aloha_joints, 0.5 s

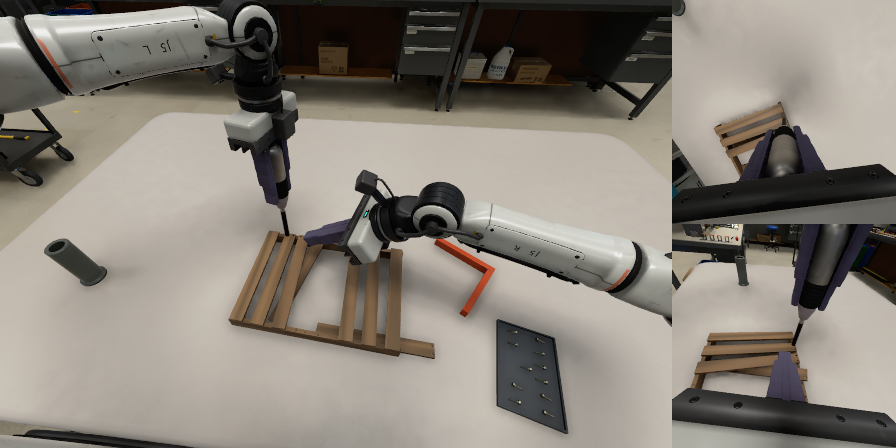R joints 65 29 -81 101 -108 38 -5, 484 94 85, 23 75 -62, 96 -29 0, 0. L joints 102 29 -99 77 -78 90 121, 534 164 160, -3 0 -100, 96 -28 -3, 36. Torso joints 301. Base. Head 6 48. Camera 148 9 508, 66 7 -74, 11 -99 0
[1.775, 0.501, -1.725, 1.351, -1.363, 1.579, 2.118, 0.28, 1.140, 0.515, -1.422, 1.769, -1.885, 0.666, -0.087, 0.00, 0.301, 0.000, 0.000, 0.000, 0.111, 0.838]

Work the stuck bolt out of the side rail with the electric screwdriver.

[1.775, 0.500, -1.726, 1.349, -1.363, 1.583, 2.117, 0.00, 1.140, 0.514, -1.422, 1.769, -1.885, 0.666, -0.086, 0.00, 0.301, 0.000, 0.000, 0.000, 0.112, 0.838]
